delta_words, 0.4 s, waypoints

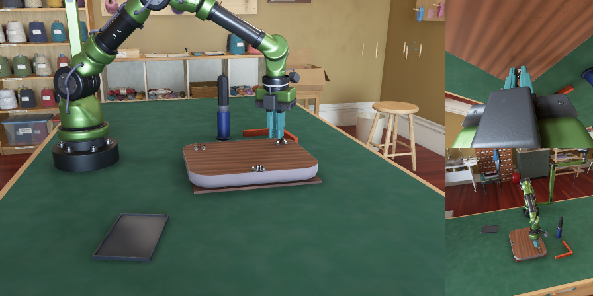R 139 301 1028, 5 100 8, -86 0 50, 11. Camera 375, 0 32 95, 100 1 0

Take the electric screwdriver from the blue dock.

R left 37 up 120 away 46 tipnear 17 ccw 12 tipleft 7 open 47
